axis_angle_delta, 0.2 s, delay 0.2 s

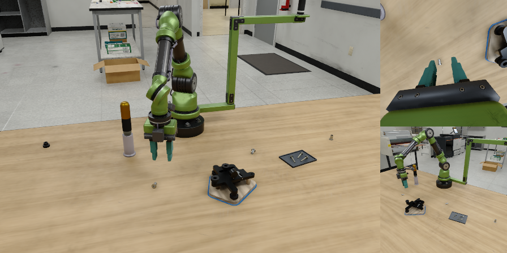R 360 -155 861, -5 2 -100, 36 93 0, 38. Camera 1237 -277 1404, -87 21 -45, 24 97 0

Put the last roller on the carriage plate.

position: -6.1 -7.9 0.0; rotation: 0.13 0.62 0.77 19.6
